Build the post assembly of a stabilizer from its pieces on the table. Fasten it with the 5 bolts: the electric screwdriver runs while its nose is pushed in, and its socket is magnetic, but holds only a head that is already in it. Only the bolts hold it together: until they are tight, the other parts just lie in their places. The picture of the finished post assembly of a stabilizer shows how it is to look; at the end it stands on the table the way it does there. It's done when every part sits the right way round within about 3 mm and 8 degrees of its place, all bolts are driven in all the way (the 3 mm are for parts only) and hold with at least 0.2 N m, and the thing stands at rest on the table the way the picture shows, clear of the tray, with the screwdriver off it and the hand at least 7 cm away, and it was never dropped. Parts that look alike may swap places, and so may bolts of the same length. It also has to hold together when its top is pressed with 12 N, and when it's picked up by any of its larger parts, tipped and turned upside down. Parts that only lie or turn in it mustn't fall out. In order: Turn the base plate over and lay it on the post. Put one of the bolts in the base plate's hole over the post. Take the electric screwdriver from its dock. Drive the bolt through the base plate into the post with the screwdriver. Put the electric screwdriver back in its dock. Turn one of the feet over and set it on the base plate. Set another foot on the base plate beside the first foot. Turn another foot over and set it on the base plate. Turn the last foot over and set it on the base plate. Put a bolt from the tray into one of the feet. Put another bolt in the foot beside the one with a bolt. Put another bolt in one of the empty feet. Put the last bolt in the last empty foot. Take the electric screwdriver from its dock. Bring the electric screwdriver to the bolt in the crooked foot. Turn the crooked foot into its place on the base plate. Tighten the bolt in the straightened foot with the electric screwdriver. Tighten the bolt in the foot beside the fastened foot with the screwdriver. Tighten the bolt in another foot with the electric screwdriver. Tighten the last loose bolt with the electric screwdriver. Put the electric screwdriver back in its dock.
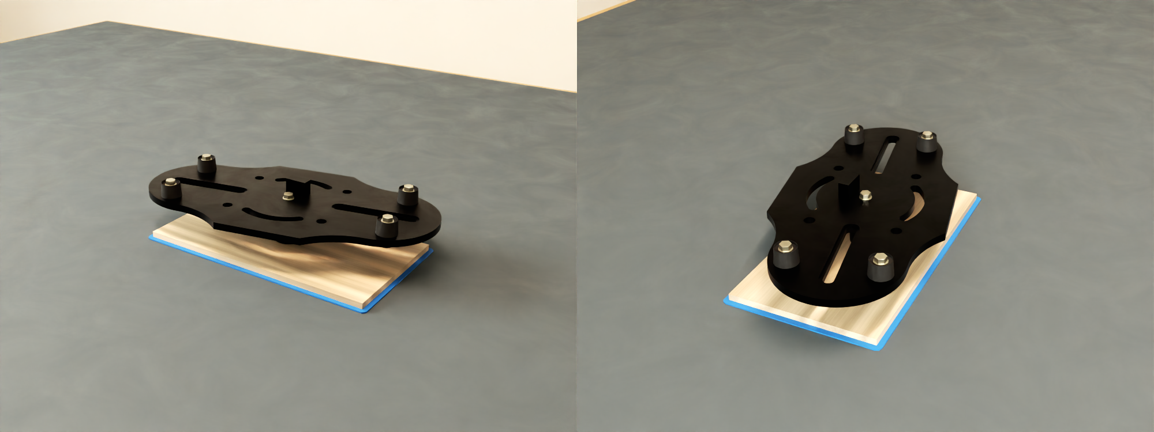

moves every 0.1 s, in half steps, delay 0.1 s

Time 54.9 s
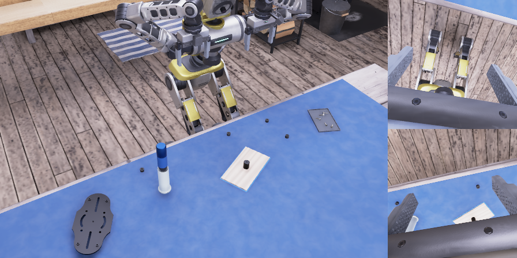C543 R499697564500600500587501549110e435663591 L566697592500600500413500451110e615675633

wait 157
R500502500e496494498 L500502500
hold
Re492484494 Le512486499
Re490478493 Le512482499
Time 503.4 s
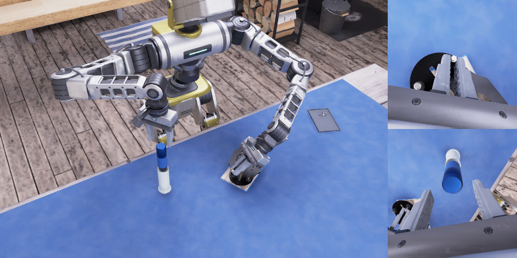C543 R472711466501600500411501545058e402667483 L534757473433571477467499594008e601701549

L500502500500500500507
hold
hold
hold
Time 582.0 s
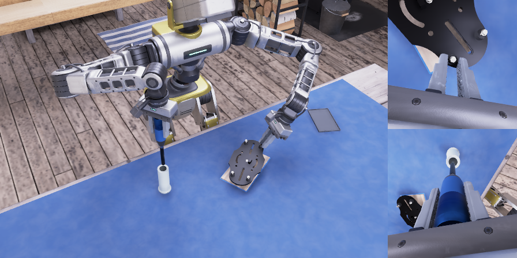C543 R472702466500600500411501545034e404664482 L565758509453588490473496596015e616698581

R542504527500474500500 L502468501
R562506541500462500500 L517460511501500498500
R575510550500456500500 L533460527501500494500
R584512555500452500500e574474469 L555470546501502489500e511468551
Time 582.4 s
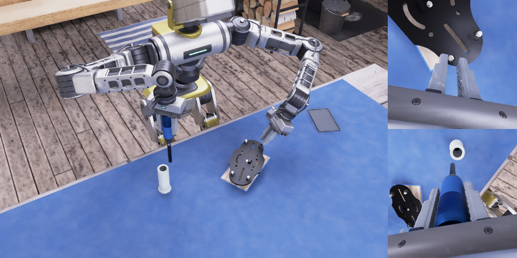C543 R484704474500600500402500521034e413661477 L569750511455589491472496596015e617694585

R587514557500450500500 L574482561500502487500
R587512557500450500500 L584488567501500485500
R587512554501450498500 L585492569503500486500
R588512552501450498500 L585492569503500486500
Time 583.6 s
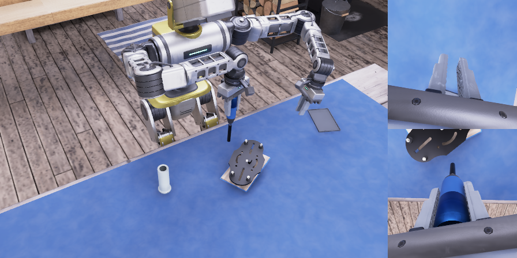C543 R539714509500600500438500421034e475658476 L606744542476597493473500596015e615684617

R561512538501462498500
R538514526499476497500
R520514513498488499500
R508508502500496500500
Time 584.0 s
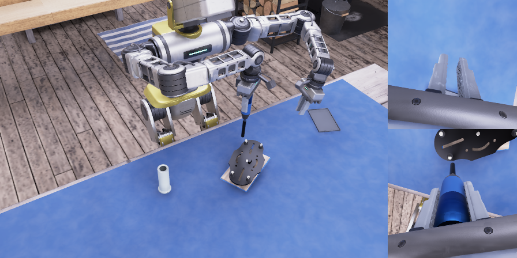C543 R548717516501600500454500411034e485661480 L606744542476597494473500596015e615684617

R503502499
hold
hold
hold
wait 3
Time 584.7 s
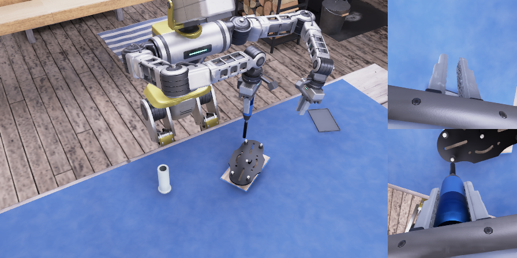C543 R549718515501600500455500411034e485661480 L606744542476597494473500596015e615684617

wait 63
R501498498
R508502493
R513506489
R511508492
R504508497
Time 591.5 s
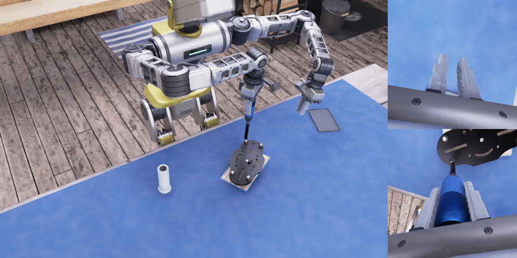C543 R551719514501600500455500411034e486662480 L606744542476597494473500596015e615684617

R500506500
R500502500500506500500
R500500500500534500500
R500500500500562500500
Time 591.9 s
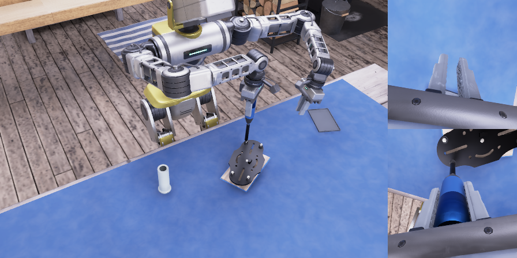C543 R551720514501600500446501416034e486662480 L606744542476597494473500596015e615684617

R500500500500574500500
R500500500500574500500
R500500500500574500500
R500500500500576500500e501480507
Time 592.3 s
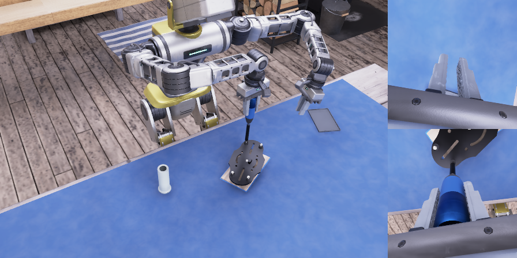C543 R551720514501600499407501462034e486660481 L606744542476597494473500596015e615684617

R500500500500576500500
R499500502500562500500
R500502500500508500500
R500502500502454501500
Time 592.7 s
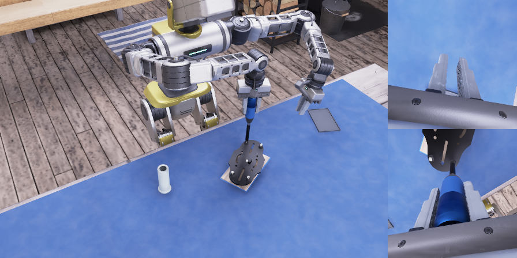C543 R551720514501600499400501490034e487657482 L606744542476597494473500596015e615684617

R500502500502428501500
R500502500500422500500
R500502500500422500500
R500502500500422500500
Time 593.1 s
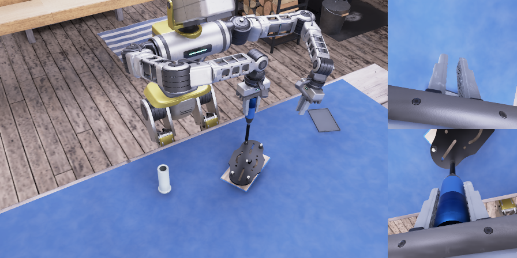C543 R551720514501600499420500441034e487660481 L606744542476597494473500596015e615684617

R500502500500422500500
R500502500500430500500
R497502501502456501500
hold
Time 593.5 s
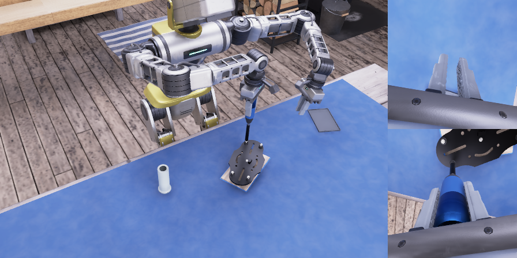C543 R551720514501600499454500411034e487662480 L606744542476597494473500596015e615684617

hold
hold
R498506499
hold
R498506499
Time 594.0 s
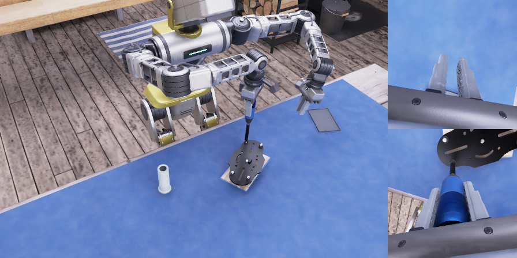C543 R551720514502600500455501411034e486662480 L606744542476597493473500596015e615684617

hold
hold
hold
hold
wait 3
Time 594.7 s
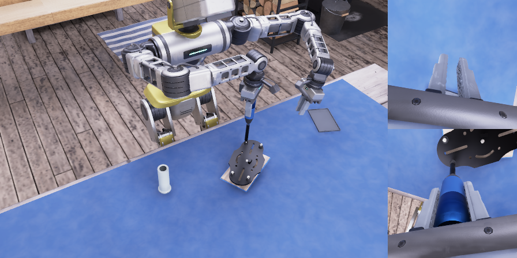C543 R551721514502600500455501411034e486662480 L606744542476597494473500596015e615684617

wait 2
R500502500
R500496500
R499488502
R496490500
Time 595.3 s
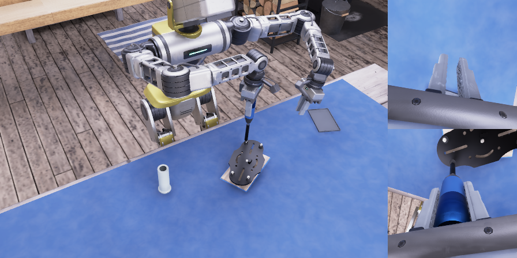C543 R550720514501600500455500411034e486662480 L606744542476597494473500596015e615684617

R495492502
R495496502
hold
R500498500
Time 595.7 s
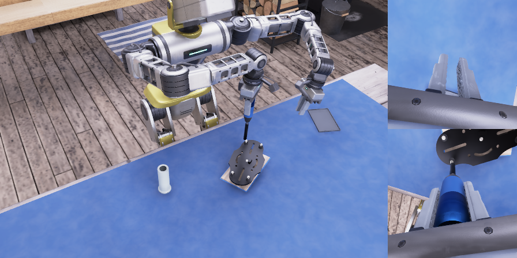C543 R550719514501600500455500411034e486662480 L606744542476597494473500596015e615684617

hold
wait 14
R500494500
R499488502
R495486504
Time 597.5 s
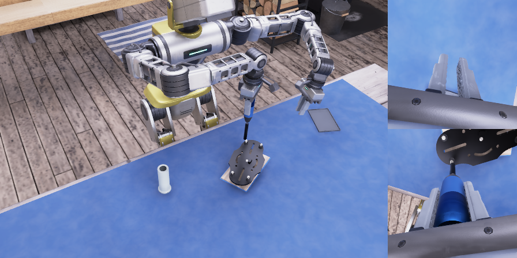C543 R550718514501600500455500411034e486661480 L606744542476597494473500596015e615684617

R490488506
R493492505
R497494501
hold
